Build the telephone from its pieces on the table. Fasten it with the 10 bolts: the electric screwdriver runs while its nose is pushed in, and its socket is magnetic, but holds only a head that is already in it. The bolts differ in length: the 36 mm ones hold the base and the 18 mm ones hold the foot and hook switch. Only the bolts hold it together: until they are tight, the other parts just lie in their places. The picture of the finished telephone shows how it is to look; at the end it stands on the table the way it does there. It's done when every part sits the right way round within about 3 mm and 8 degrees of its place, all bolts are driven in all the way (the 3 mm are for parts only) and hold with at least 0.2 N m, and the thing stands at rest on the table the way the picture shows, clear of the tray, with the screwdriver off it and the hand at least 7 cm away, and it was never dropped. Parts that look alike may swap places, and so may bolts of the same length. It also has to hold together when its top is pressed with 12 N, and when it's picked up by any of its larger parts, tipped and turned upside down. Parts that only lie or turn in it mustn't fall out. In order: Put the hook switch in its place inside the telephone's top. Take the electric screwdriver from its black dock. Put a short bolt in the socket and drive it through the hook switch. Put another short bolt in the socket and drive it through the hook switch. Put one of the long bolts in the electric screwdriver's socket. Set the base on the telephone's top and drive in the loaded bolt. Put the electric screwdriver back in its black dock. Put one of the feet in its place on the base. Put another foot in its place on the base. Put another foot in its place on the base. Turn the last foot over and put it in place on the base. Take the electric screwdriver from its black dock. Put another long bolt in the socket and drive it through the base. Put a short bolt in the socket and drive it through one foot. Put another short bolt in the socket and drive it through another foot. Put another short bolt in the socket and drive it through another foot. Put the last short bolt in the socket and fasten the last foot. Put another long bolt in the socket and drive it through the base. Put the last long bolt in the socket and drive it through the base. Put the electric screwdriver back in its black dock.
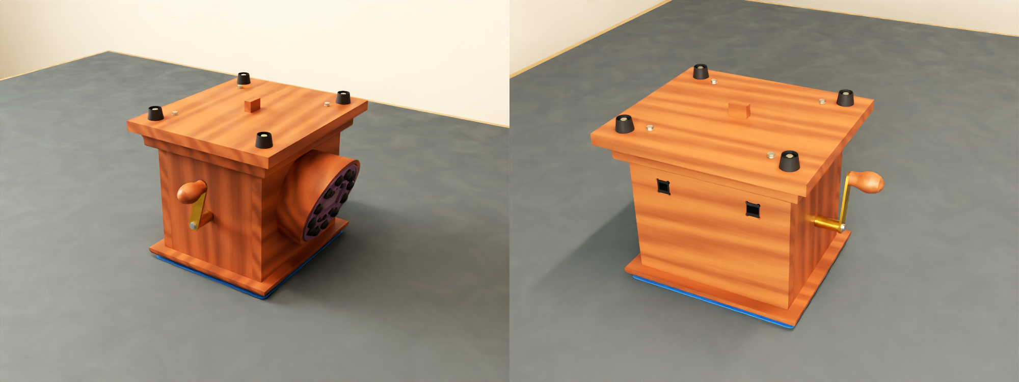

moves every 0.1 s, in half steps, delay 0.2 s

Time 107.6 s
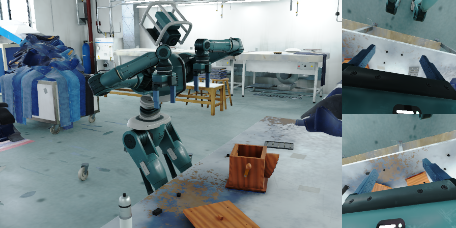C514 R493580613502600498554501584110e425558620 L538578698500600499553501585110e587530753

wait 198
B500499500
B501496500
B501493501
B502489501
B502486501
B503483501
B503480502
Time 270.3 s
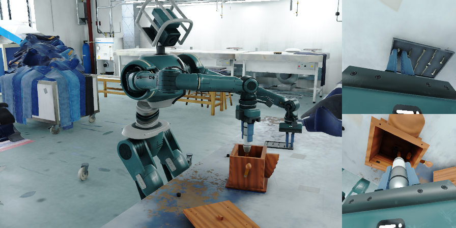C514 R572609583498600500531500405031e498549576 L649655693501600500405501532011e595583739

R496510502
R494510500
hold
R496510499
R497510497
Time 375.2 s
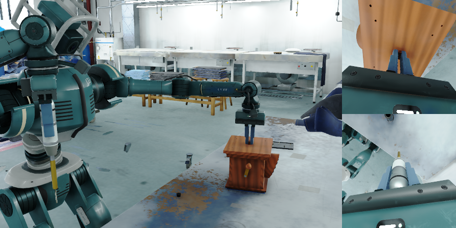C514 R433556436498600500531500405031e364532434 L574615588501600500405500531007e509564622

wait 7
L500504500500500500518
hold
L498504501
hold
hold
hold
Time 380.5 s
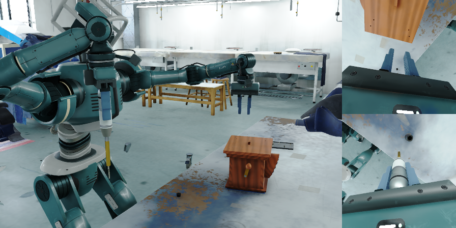C514 R458556471498600500534500406031e390532467 L575591618501600501404500528025e526556669

B502540504
B501538504
B501537504
B501534504
L500500500 B502533503
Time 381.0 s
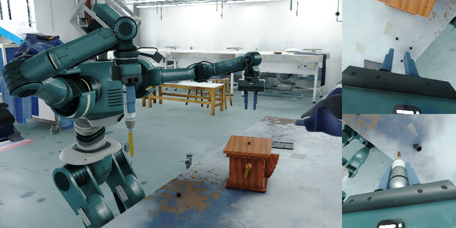C514 R471556490498600500536500407031e403532484 L586591638501600501404500526025e536556689

B501530503
B501527503
B501524503
B501522502
B501518502
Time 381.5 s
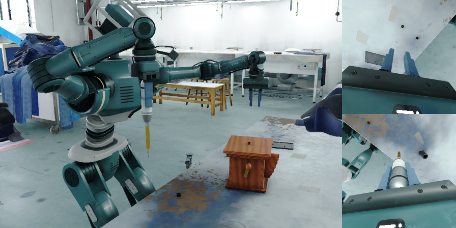C514 R482556505498600500537500407031e413532498 L594591655500600500403500525025e543556704

B500515502
B500511501
B500507501
hold
hold
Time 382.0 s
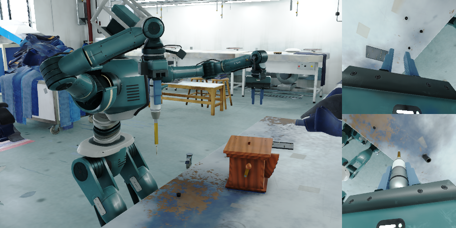C514 R487556513498600500537500407031e419532506 L598591664500600500403500524025e547556713

hold
hold
hold
hold
hold
hold
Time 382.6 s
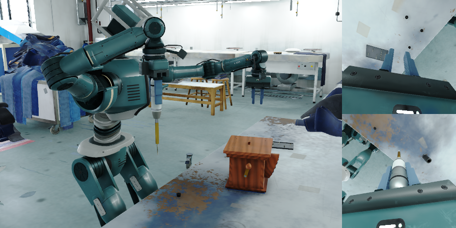C514 R487556513498600500538500407031e419532507 L599591664501600501403500524025e548556713

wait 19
R503498503 L498500499
R509500510 L491500496500502500500
R518502520 L479502493500506500500
R529504529 L466502489500510500500
R543506542 L449502481500514500500
R559508556 L430500474500520500500
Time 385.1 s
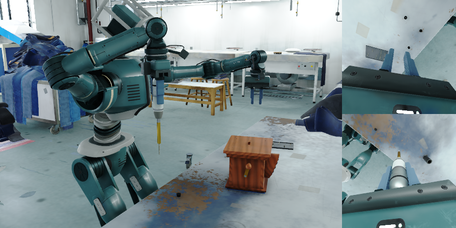C514 R489556515498600500538500407031e421531507 L597591663501600501403500526025e547557714

R570510566 L417498469500524500500
R572512565e570474520 L409498465498526501500
R573510567 L405500464499528502500
R573508569 L409500465501526502500
R576508572 L421500468500522500500
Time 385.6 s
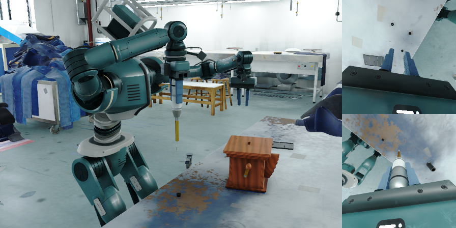C514 R505559530498600500538500407031e436526510 L578591657502600500410501543025e545558719

R581508573 L436500472498518501500
R583508572e582484550 L450500479499516502500
R577510568 L469500486501510502500
R574510564 L481498493500506500500
R575508566
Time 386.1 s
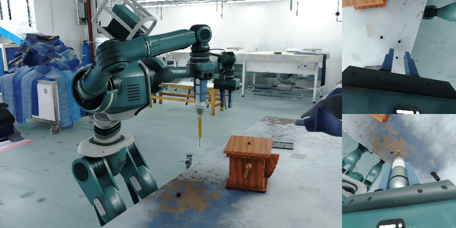C514 R525562548497600500538501407031e458521520 L560591649501600500420501560025e545558719

R573508567
R567506562 L500500500
R561508556
R555510549
R548512545
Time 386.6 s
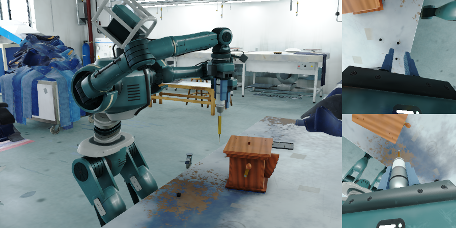C514 R544564565497600500538501407031e477522536 L557591648501600500421501562025e546558718

R539510535
R526506526 L500500500
R517504516
R510500512
hold
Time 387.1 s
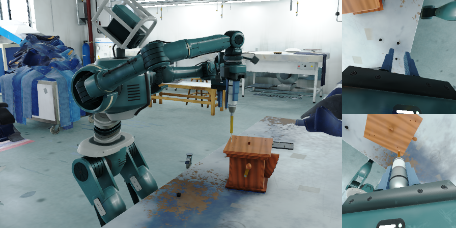C514 R556567576498600500538501407031e487525549 L557591648501600500421501562025e546558718

R501498502
hold
hold
hold
hold
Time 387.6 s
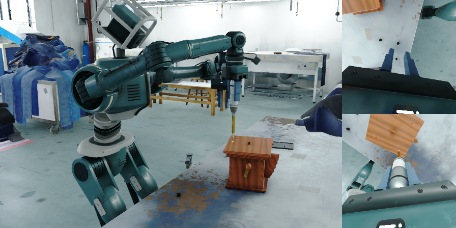C514 R557568578498600500538500407031e488525551 L557591648501600500421501562025e546558718

hold
hold
hold
hold
hold
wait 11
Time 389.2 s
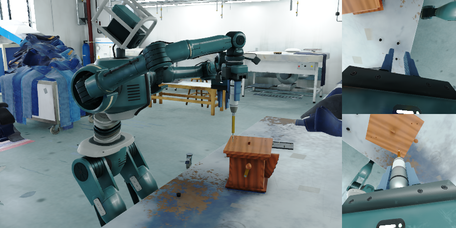C514 R557568578498600500538500407031e488525551 L557591648501600500421501562025e546558718

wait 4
R498504501
R498514501
R498522501
R498524501
R500522500
R500516500
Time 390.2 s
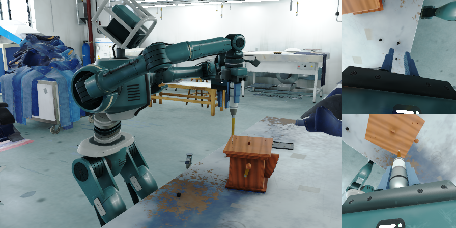C514 R557570578498600500538500407031e488526550 L557591648501600500421501562025e546558718

R500510500500502500500
R500514500
hold
R500510500
hold
